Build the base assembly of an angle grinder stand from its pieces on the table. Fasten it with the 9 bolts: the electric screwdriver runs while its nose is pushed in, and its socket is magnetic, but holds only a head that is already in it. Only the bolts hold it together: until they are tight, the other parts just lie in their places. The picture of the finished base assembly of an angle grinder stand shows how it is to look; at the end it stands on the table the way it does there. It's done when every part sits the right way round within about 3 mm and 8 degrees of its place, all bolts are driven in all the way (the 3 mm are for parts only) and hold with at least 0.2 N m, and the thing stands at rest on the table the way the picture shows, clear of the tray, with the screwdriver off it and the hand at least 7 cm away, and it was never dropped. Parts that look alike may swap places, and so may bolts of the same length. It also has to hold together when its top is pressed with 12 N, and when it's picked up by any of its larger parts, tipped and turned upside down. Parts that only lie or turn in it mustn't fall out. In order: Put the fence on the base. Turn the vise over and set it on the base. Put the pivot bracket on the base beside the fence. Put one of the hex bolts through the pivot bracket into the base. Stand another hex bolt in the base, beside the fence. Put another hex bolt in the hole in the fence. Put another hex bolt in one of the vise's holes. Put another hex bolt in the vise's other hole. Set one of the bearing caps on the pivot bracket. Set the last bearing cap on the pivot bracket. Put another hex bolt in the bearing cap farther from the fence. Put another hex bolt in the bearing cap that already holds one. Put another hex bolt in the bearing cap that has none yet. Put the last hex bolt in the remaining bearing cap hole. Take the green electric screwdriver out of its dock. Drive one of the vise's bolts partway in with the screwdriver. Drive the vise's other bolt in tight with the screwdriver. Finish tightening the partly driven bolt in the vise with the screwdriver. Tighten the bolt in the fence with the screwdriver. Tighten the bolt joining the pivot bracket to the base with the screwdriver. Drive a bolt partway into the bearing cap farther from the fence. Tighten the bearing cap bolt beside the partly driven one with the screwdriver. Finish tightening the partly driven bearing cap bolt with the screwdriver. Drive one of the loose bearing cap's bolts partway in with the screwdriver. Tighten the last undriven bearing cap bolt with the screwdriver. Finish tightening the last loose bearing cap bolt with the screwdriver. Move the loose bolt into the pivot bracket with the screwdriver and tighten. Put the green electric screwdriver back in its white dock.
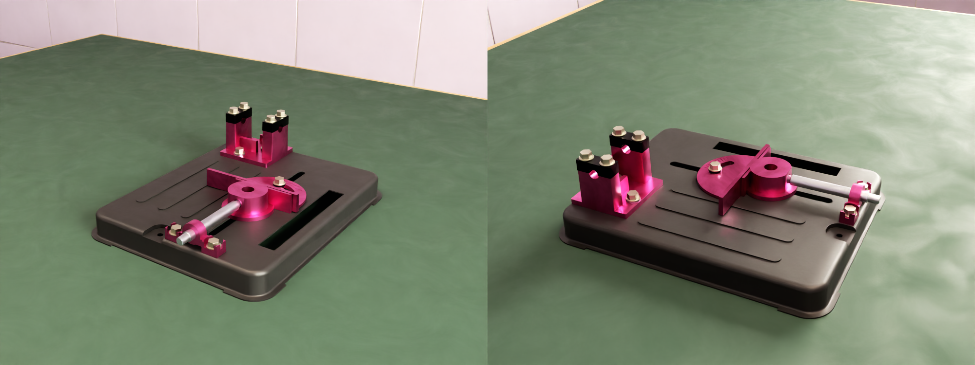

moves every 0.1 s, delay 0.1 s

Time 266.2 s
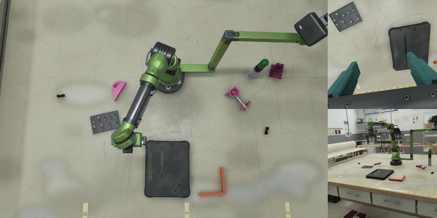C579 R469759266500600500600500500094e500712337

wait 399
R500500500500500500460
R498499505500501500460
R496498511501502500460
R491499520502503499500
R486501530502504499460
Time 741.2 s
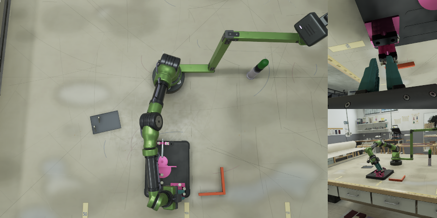C579 R522818209552585500501500600018e488759286

R497488500500500500514
R497489500
R498490500
R499493500
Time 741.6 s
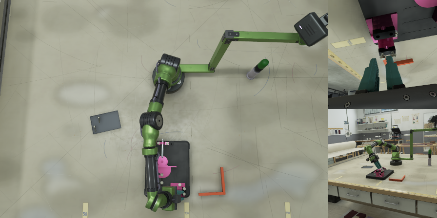C579 R521812209552585500501500600031e489757287

hold
hold
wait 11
R495502501500501501500
R484506502501504504500
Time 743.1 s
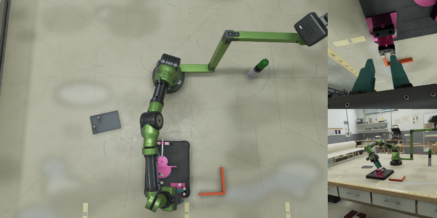C579 R521812209552585500501500600032e489757287

R471511504502507507500e494491506
R456516507503510509500
R441520512503514512500e487484513
R428523520504517514500
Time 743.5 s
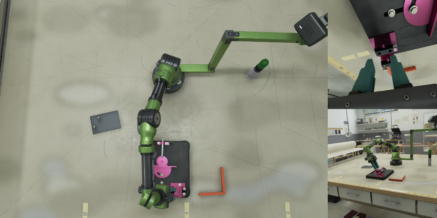C579 R509816211544590497511498599032e485754289

R416523529505520515500e484478520
R407521540506524515500
R403518553506526515500e486476525
R403515565506528515500
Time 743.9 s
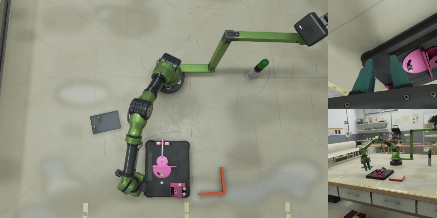C579 R467827226519598494547497588032e477742301

R409511574505529514500
R419507581504528512500e492479528
R431504583504527510500
R445501579503525509500
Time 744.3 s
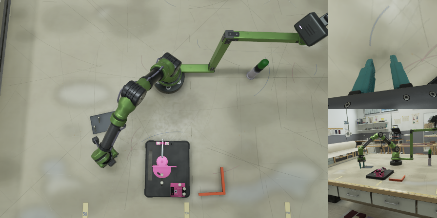C579 R429832260498600497580504560032e472732314

R460500570502522507500
R473499557502518505500e502490514
R483499541502513504500
R491499523501507503500
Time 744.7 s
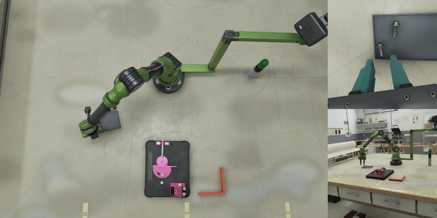C579 R413831289488599502594511533032e472727321

R497500509
R500500501
hold
hold
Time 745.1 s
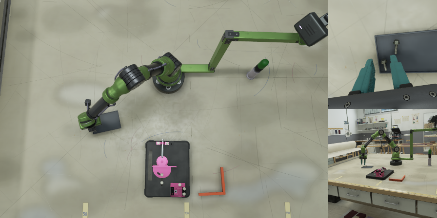C579 R411831293486599503595512529032e472727322

hold
hold
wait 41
R500501500500500500486
R499504501
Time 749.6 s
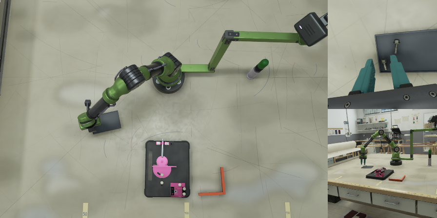C579 R412832292486599503595512530032e472727322

R499507501500499500500
R499511500
R499513499500499500500
R500513499
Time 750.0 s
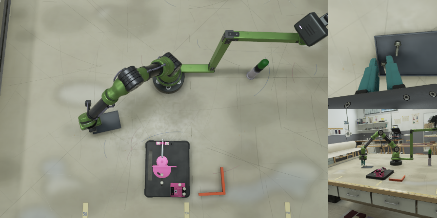C579 R411836292486599503594512531018e470729320

R500510499
R500507500
R499503500
R499501500
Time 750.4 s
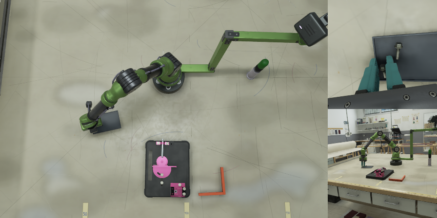C579 R411839292486599503594512531018e469730319

hold
R500500500500499500482
hold
hold
hold
